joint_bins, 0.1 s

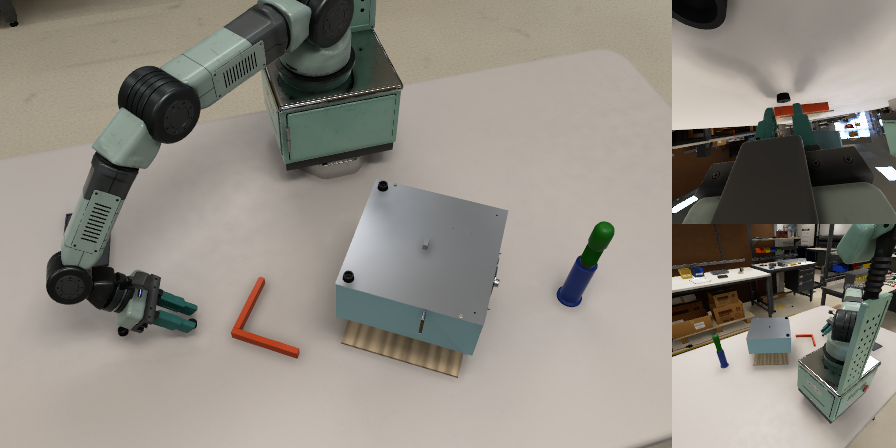R joints 57 84 1 52 33 84 32, 386 -380 34, 19 74 -64, -97 24 0, 26. Camera 1046 -285 1085, -60 17 -78, 27 96 0

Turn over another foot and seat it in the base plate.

129 135 129 118 129 136 130 70
